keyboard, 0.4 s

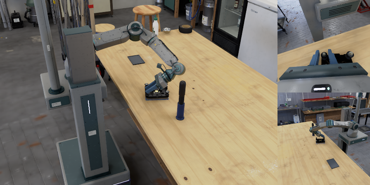R 42 935 1498, -81 58 -5, -7 0 100, 29. Base. Camera 1006, -1 54 84, 100 1 0

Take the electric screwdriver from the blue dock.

> r14
